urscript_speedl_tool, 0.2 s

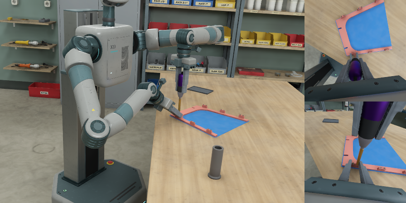R 163 604 1576, 62 61 49, 62 0 -78, 28. L 170 472 1571, 2 100 1, 62 0 -78, 34. Base. Camera 632, 2 33 94, 100 -6 0

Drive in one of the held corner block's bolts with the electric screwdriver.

speedl(in_tool([0.000, 0.000, 0.000, 0.00, 0.00, 0.00]), a=5) # right
rq_move(254) # right
speedl(in_tool([0.000, 0.000, 0.000, 0.00, 0.00, 0.00]), a=5) # left
rq_move(255) # left
set_base([0.000, 0.000, 0.00])
